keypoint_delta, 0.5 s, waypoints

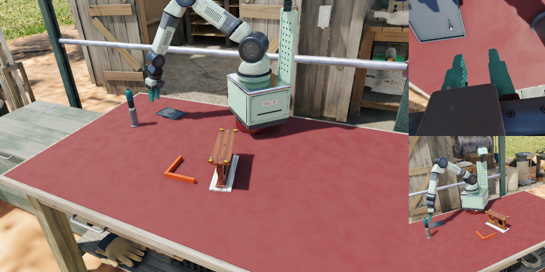R -310 646 1552, -20 97 15, -59 0 -81, 31. Camera 760, -3 50 87, 100 7 0

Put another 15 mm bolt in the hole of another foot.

R508579548516504496508504490
